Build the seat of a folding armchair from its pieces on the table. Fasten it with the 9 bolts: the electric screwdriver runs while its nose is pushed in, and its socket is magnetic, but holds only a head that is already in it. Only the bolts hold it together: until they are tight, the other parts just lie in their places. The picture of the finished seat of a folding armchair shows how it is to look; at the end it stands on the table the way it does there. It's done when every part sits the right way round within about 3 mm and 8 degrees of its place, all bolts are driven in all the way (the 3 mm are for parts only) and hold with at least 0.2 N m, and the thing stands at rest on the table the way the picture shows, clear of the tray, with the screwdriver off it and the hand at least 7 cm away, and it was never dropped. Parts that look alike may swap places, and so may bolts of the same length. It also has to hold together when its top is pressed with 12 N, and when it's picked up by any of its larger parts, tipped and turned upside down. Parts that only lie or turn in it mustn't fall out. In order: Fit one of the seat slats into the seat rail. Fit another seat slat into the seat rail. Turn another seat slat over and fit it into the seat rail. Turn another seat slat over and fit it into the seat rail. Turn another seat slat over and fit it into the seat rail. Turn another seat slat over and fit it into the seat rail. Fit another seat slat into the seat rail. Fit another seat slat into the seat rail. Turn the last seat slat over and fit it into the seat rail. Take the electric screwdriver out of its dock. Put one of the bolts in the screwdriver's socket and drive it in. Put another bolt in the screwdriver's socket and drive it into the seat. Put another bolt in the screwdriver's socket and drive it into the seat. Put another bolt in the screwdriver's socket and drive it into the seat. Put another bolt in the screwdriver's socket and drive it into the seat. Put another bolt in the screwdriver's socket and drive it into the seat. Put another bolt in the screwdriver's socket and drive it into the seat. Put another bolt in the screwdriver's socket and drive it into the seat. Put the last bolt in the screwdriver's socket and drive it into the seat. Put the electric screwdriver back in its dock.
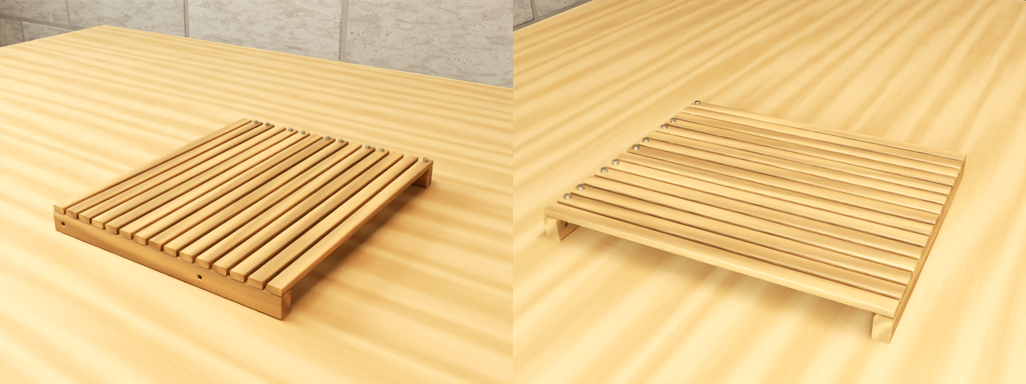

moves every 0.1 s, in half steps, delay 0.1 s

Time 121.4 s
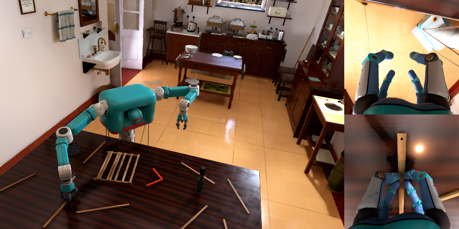C529 R365823543501600499547499412014t500487621i515500622m500515622r484500622e342755612 L542784711500600500422500437050t500532623i531500623m500469623r469500623e566730779

hold
hold
hold
hold
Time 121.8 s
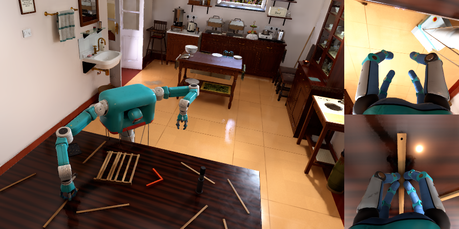C529 R365823543501600499547499412014t500487621i515500622m500515622r484500622e342755612 L542784711500600500422500437050t500532623i531500623m500469623r469500623e566730779

hold
hold
hold
hold
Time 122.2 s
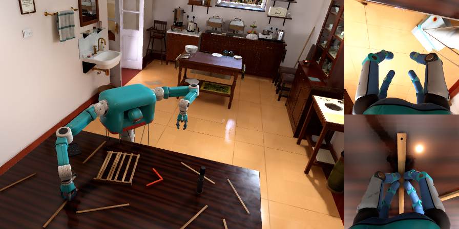C529 R365823543501600499547499412014t500487621i515500622m500515622r484500622e342755612 L542784711500600500422500437050t500532623i531500623m500469623r469500623e566730779

hold
hold
R496490501
R496472501
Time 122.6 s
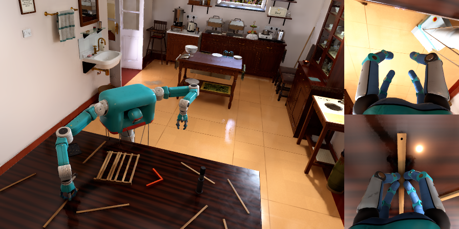C529 R365823543501600499547499412014t500487621i515500622m500515622r484500622e342755612 L542784711500600500422500437050t500532623i531500623m500469623r469500623e566730779

R499458501
R503452503500496500500
R505456509500486500500
R512462519500470500500
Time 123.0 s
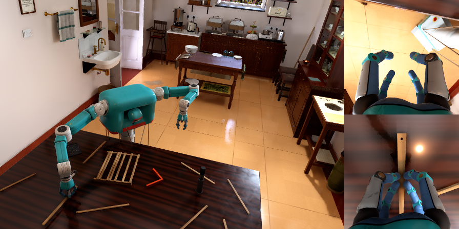C529 R365817544501600500548499412014t500487621i515500622m500514622r484500622e340752612 L542784711500600500422500437050t500532623i531500623m500469623r469500623e566730779

R520468533500450500500
R533474546500428500500
R537480553500414500500
R540482553500410500500
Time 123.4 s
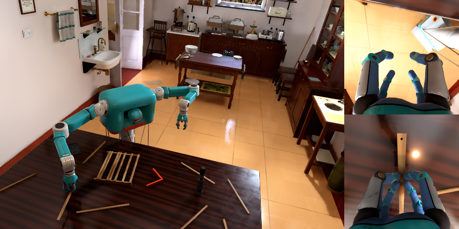C529 R368811549501600500570499429014t500487621i515500622m500514622r484500622e335747614 L542784711500600500422500437050t500532623i531500623m500469623r469500623e566730779

R541482555500410500500
R544484555500410500500
R544482555500410500500
R540480553500412500500
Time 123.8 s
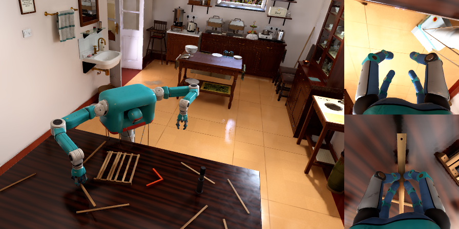C529 R379807562501600499600499498014t500487621i515500622m500514622r484500622e331742617 L542784711500600500422500437050t500532623i531500623m500469623r469500623e566730779

R538480555501412501500
R538480555501410501500
R541480555500410500500e500484500
R541482555501410499500
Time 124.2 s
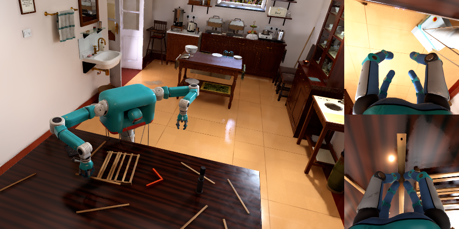C529 R387804574500600500580500561014t500487621i515500622m500514622r484500622e330739618 L542784711500600500422500437050t500532623i531500623m500469623r469500623e566730779

R539482556503410500500
R539482556501410501500
R540480553500410500500
R538480555501410499500
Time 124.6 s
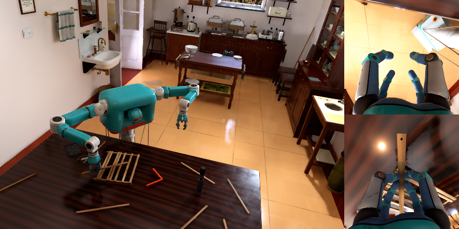C529 R395801585500600500532500595014t500487621i515500622m500514622r484500622e331738617 L542784711500600500422500437050t500532623i531500623m500469623r469500623e566730779

R538480555503412500500
R538480552501414501500
R534484545500426500500
R525488532501446499500
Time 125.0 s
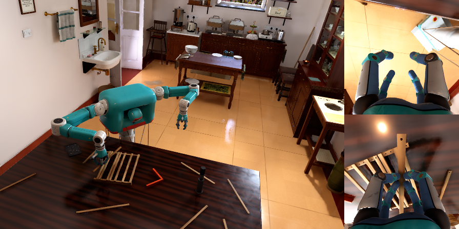C529 R404797598500600500458500591014t500487621i515500622m500514622r485500622e334740615 L542784711500600500422500437050t500532623i531500623m500469623r469500623e566730779

R514492520501468499500
R505494509
R503496503500498500500
hold
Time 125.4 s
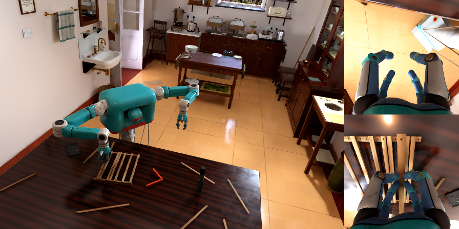C529 R408795603500600500435500576014t500487621i515500622m500514622r485500622e336742613 L542784711500600500422500437050t500532623i531500623m500469623r469500623e566730779

hold
hold
hold
hold
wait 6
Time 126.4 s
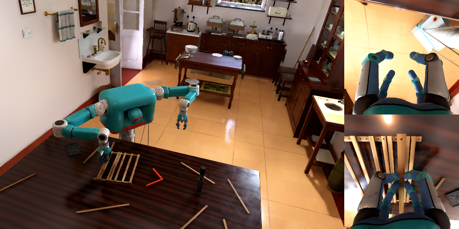C529 R408795603500600500435500576014t500487621i515500622m500514622r485500622e336742613 L542784711500600500422500437050t500532623i531500623m500469623r469500623e566730779

hold
hold
hold
hold
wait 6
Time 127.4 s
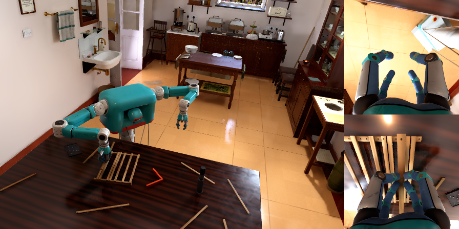C529 R408795603500600500435500576014t500487621i515500622m500514622r485500622e336742613 L542784711500600500422500437050t500532623i531500623m500469623r469500623e566730779

hold
hold
hold
hold
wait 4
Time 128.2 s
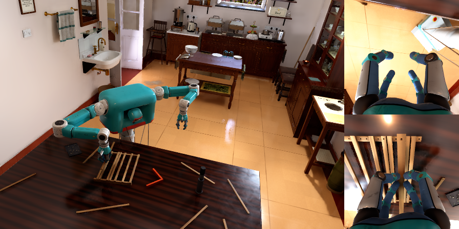C529 R408795603500600500435500576014t500487621i515500622m500514622r485500622e336742613 L542784711500600500422500437050t500532623i531500623m500469623r469500623e566730779

hold
hold
hold
hold
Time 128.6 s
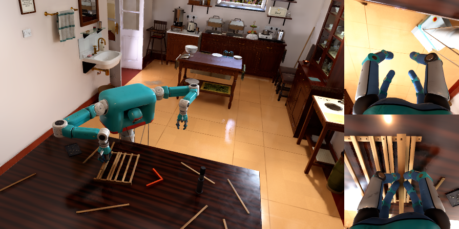C529 R408795603500600500435500576014t500487621i515500622m500514622r485500622e336742613 L542784711500600500422500437050t500532623i531500623m500469623r469500623e566730779

hold
hold
hold
hold
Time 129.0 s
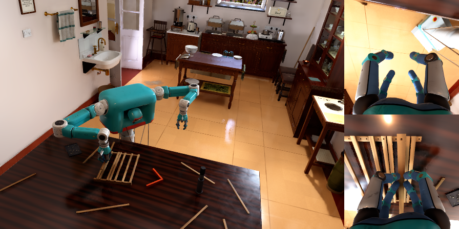C529 R408795603500600500435500576014t500487621i515500622m500514622r485500622e336742613 L542784711500600500422500437050t500532623i531500623m500469623r469500623e566730779

hold
hold
hold
hold
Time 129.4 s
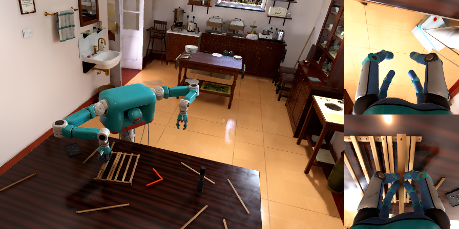C529 R408795603500600500435500576014t500487621i515500622m500514622r485500622e336742613 L542784711500600500422500437050t500532623i531500623m500469623r469500623e566730779

hold
hold
hold
hold
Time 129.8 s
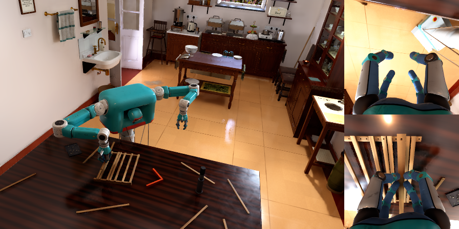C529 R408795603500600500435500576014t500487621i515500622m500514622r485500622e336742613 L542784711500600500422500437050t500532623i531500623m500469623r469500623e566730779

hold
hold
R499498501
R499514501499500501500
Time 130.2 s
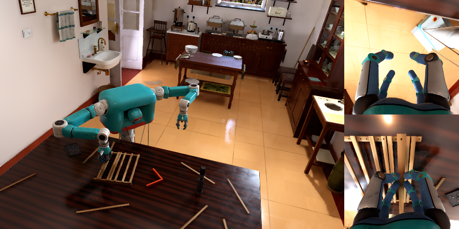C529 R408795603500600500435500576014t500487621i515500622m500514622r485500622e336742613 L542784711500600500422500437050t500532623i531500623m500469623r469500623e566730779

R499534501496500501500
R500552503493500501500
R503562503492500500500
R501554501
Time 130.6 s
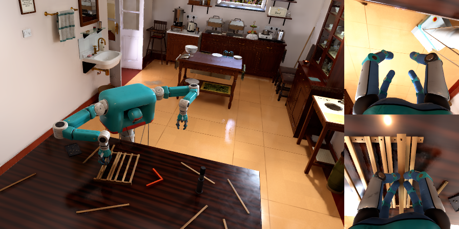C529 R408803603499600498435501576014t500487621i515500622m500514622r485500622e337746613 L542784711500600500422500437050t500532623i531500623m500469623r469500623e566730779

R497536500497500500500
R496526501
R497522503
R500512503
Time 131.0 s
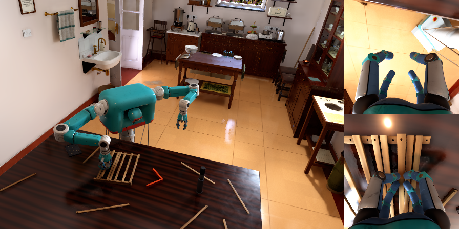C529 R408813603499600495435503576014t500487621i515500622m500514622r485500622e337751614 L542784711500600500422500437050t500532623i531500623m500469623r469500623e566730779

R501502501
hold
R499496501m500477486
hold
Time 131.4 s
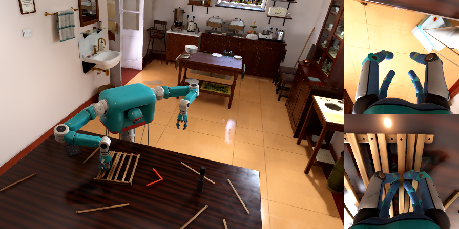C529 R408815603499600495435503576014t500487621i515500622m500514622r485500622e337752614 L542784711500600500422500437050t500532623i531500623m500469623r469500623e566730779

hold
hold
hold
hold
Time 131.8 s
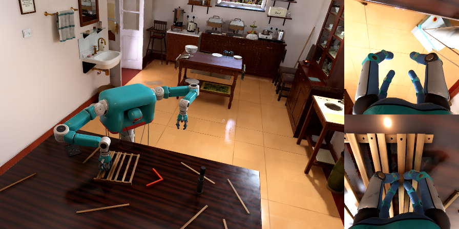C529 R408815603499600495435503576014t500487621i515500622m500514622r485500622e337752614 L542784711500600500422500437050t500532623i531500623m500469623r469500623e566730779

hold
hold
hold
hold
